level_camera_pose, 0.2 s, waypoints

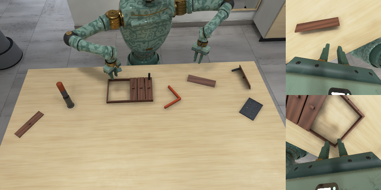R -204 1071 908, 1 100 -1, -62 0 -79, 26. L 366 1083 1054, -9 97 -25, -78 9 62, 26. Base. Camera 1190, -1 82 58, 100 1 0
R449768477501600499438500421026 L592771513491597475422509562026 B500500500

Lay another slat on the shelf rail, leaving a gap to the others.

L592772512488593465405500532026
